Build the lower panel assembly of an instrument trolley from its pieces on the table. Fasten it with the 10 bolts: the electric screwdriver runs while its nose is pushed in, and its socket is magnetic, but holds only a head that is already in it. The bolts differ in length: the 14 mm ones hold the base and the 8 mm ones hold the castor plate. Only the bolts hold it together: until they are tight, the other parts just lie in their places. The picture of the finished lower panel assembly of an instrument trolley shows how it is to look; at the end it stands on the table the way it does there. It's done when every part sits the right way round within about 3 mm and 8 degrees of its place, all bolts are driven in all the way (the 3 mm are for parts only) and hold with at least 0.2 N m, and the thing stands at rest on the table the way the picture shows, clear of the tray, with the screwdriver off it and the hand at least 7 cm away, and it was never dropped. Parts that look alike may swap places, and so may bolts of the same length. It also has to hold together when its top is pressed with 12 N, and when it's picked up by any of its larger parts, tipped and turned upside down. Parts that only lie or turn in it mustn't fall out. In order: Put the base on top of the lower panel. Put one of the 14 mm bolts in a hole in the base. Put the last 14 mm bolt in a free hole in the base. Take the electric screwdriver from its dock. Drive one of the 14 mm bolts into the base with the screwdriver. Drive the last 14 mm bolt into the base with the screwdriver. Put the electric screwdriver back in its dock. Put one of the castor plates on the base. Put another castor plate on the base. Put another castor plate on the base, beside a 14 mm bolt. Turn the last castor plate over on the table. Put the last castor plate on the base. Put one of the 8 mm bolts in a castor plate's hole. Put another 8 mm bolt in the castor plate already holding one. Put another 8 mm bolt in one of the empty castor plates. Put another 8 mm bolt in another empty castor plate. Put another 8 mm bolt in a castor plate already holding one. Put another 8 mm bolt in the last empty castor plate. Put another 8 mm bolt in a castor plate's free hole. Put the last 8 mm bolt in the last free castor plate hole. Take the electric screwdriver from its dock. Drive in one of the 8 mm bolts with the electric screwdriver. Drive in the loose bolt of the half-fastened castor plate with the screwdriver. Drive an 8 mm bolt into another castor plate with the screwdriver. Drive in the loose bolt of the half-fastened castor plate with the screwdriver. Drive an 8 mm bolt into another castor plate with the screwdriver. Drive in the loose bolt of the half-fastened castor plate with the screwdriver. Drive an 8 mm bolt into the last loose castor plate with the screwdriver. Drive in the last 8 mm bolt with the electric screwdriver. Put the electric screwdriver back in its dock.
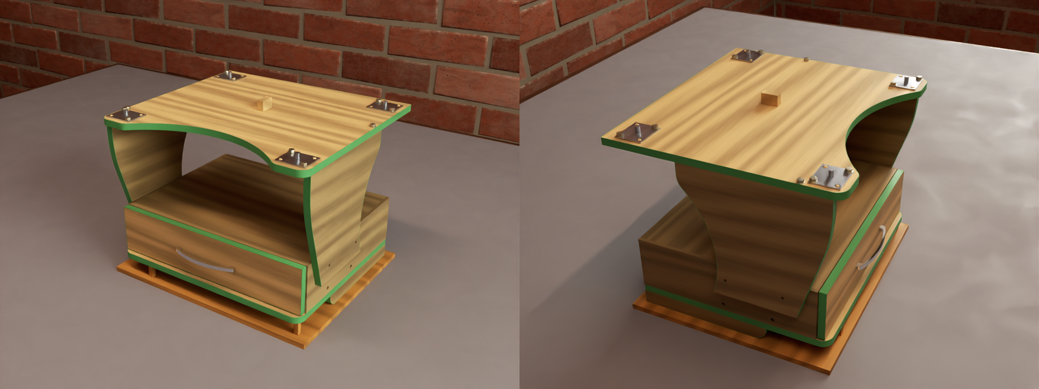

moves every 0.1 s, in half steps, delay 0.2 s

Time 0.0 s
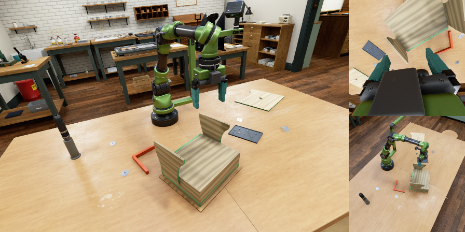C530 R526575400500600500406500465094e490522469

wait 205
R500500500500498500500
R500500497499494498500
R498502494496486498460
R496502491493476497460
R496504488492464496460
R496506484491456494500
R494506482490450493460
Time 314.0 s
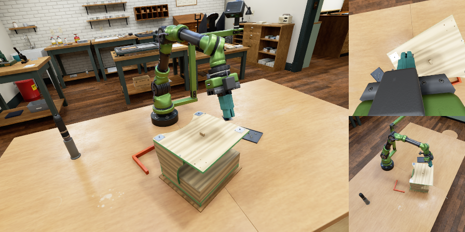C530 R536578376512591461404500471003e494523468

R440502427498554501500
R438510427498556501500
R441522432500554500500
R446534438500554500500
R453540448498548501500
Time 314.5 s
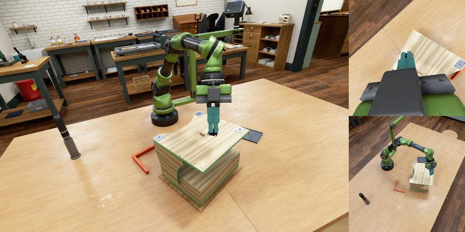C530 R519579356491591460402500522003e501535453

R462540461498538501500
R477534475499526498500
R487528485500514500500
R495518494498506501500
R499510498
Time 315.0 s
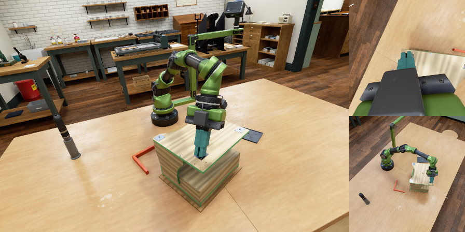C530 R511589347479591465414500551003e503547442

hold
hold
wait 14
R500502500
R500504500
R500508503
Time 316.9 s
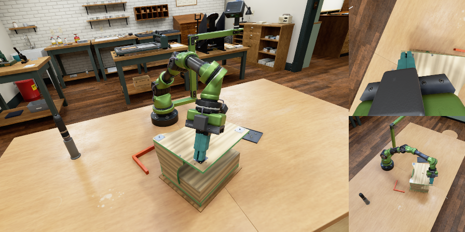C530 R511590347478591464415500552003e503546442

R500512503501500502500
R500516500501500504500
R499516498
R498510501
R498506501
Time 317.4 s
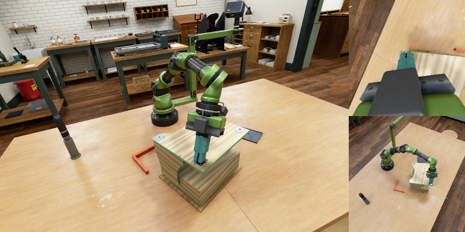C530 R511594347476591465415498552003e504547443

R500504500
hold
R502502499
R502502499
hold
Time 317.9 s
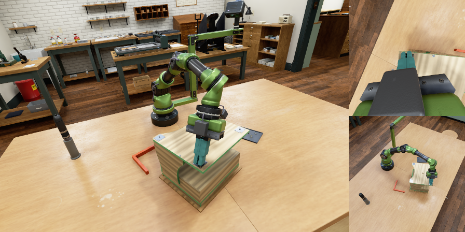C530 R510595347476590464415498552003e505547443

R500504500
hold
R498504501
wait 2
R499502498
hold
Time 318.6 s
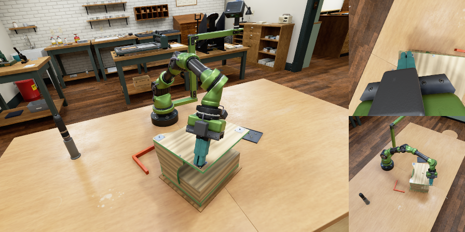C530 R510595347477591465415498552003e504546443

hold
hold
R499504498
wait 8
R500504500500502500514
R500504500500502500512
hold
hold
hold
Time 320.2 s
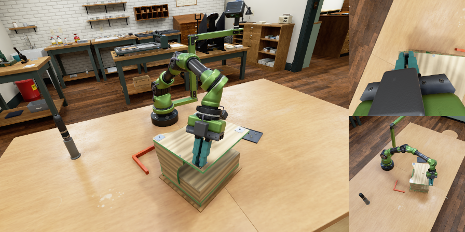C530 R510596347476590465415498553015e505546443

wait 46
R500500500
R500498500
R500492500500498500500
R502480503500496500500
R508468511502492499497
R516458526503482498507
R525450539506470498500
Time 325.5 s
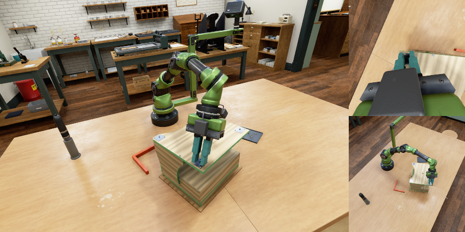C530 R511593348477591464414498551015e504545444

R537448555508462497500
R546454571510456497500
R551466581512452496500
R555478586513452498500
R554490589512452499500
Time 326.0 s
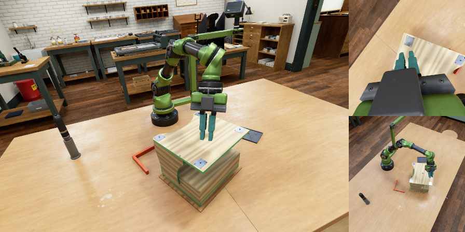C530 R520580362491593465402498520012e500531457

R557502590512452499500
R556510588513452501500
R555516586512452503500
R553522588512452503500
R551526589511452502500
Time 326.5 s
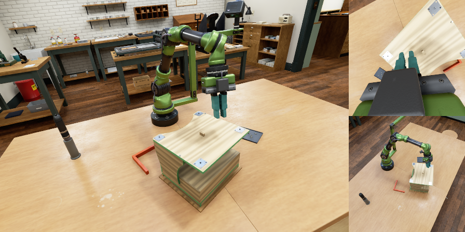C530 R535580386506597475403499474012e495523470

R549532588511452505500
R546536585509452506500
R545542583509452506500
R545548583509452506500
R544550579507452507500
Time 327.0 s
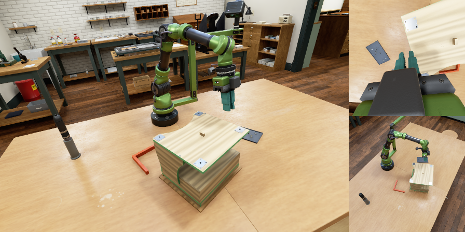C530 R549588410510599488425499434012e494521477

R542552576506452508500
R539556575507452510500
R536562575505452511500
R537566569504452509500
R537568565503452508500
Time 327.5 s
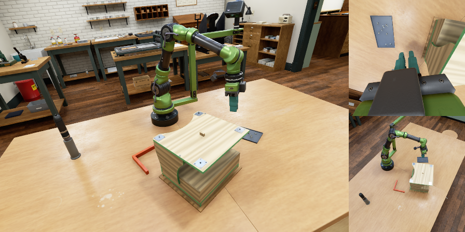C530 R560603431506600498462500408012e499522478

R534570562501452509500
R531572557500452510500
R527578552500454510500
R525580546499456508500
R520572535499462508500
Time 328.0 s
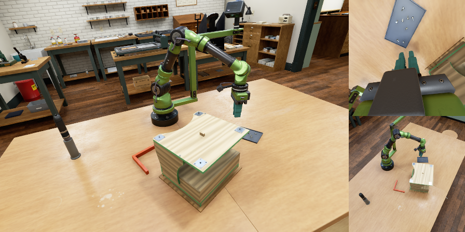C530 R569622448497600500506500400012e510528475

R515558524499472506500
R508540511500484503500
R505526506500492500500
R503516500
R500508500500500500500
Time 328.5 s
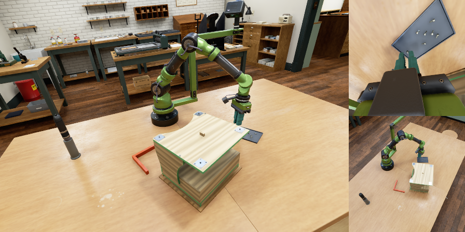C530 R573638455491600497533500405012e519534473

hold
hold
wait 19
R500502500
R500506500500498500500
R500512500500496500500
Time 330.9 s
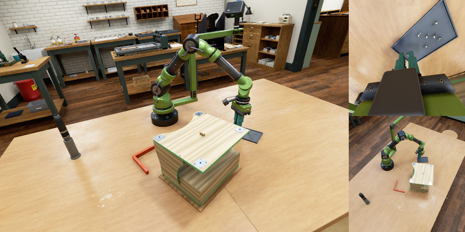C530 R573639455491600497533500406012e519534473

R499516498500496500500
R497518500500496500500
R497520500500496500500
R500516500500496500500
R500512500
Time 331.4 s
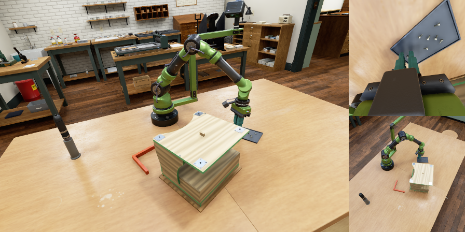C530 R573643455491600497536500407012e521536472

R500508500
R500506500
hold
R500502500
R500502500500500500488
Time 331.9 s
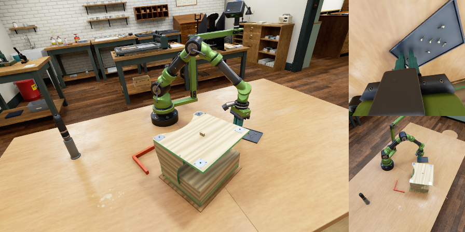C530 R573646455491600497537500407012e522537472

hold
hold
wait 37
R498500501
R498496501
R500488500
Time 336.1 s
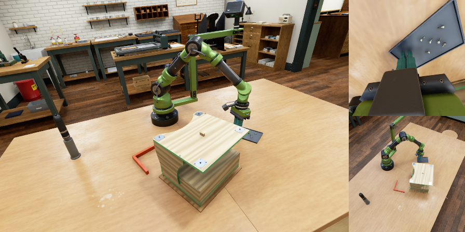C530 R573646455491600497537500407006e522537472

R499474498500502497500
R497456492503504493500
R493436487505506489500
R488420479506510484500
R486410473506512481500
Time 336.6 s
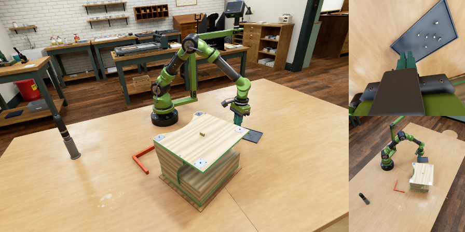C530 R572636453496600499535500406006e515532472

R483408466508512480500
R480408458508514480500
R473412453506514478500
R470418445506512478500
R467426440505512479500
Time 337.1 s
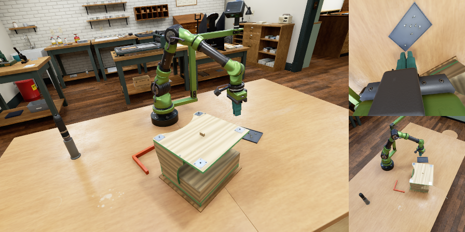C530 R567612443516599504523500403006e496522476

R462430436504514478500
R458436432504514478500
R455444427504514478500
R454452422502514479500
R451462417501514477500
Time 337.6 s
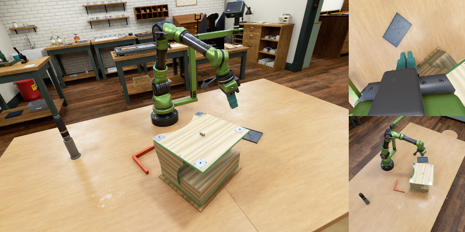C530 R556593426537593505511501401006e485518479

R451468415501514477500
R453474413501514477500
R451480412499512478500
R449486411499512478500
R447492412498514477500
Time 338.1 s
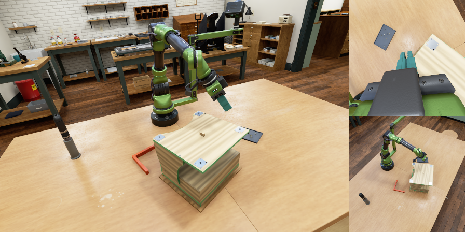C530 R543585402556583500499500400006e481520472

R447496412498514477500
R446498411496514478500e487522451
R446502408496514478500
R445506409496514478500
R443506410495514476500
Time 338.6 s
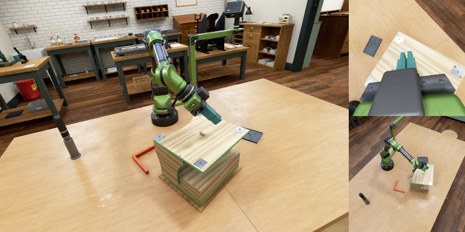C530 R529583378572569490486500401006e477525459

R443506410495514476500
R444506412495514479500
R451508422494514482500
R462512436496512484500
R473516455496508488500
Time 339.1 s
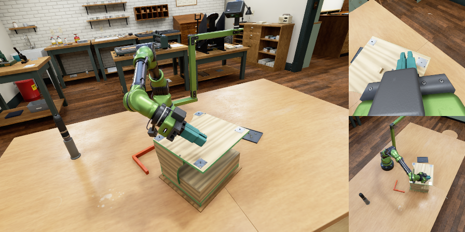C530 R514585355582553478474500403006e468538443

R485516476498504494500
R493512490
R498510497
hold
hold
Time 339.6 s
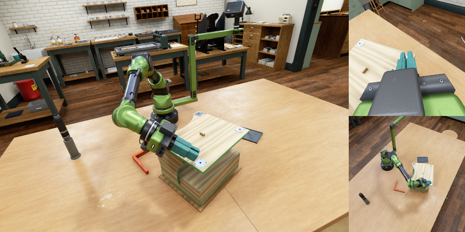C530 R509589348584548475471501404006e465543438

hold
hold
R500500500499500498500
hold
hold
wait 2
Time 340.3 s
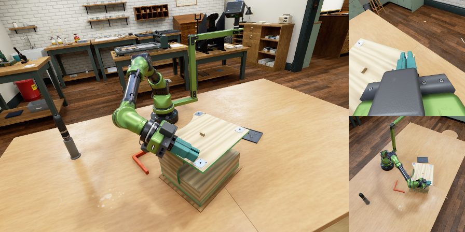C530 R509589348584547474471500404006e465543438

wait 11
R498504501
R498510501
R500512503
R500512503
R500510500
R500508500
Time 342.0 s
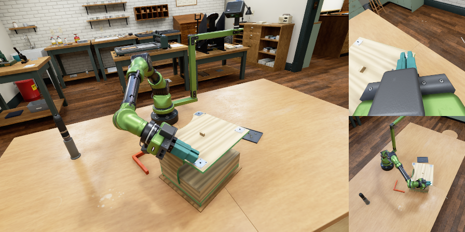C530 R509591348584547474471500404006e465543438

hold
R500502500
R500502500
hold
R500502500
R500502497
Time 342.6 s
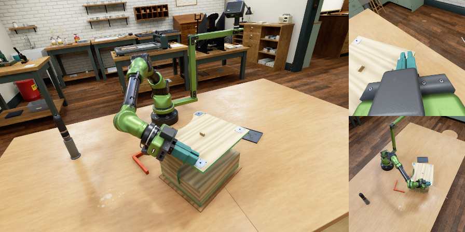C530 R509593348584547474471500404006e465544438

R502502499
hold
hold
R500500503
R497502502
